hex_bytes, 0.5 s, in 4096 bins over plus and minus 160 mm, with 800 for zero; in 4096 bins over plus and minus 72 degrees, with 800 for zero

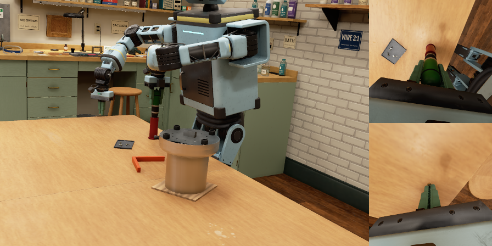R -402 528 2245, 0 100 0, -95 0 33, 3. L -103 393 1983, -1 100 0, 85 1 53, 35. Base. Camera 572, 2 24 97, 100 -8 0

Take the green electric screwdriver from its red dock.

800800800800800800FFF8077F262F800800800C64800800800
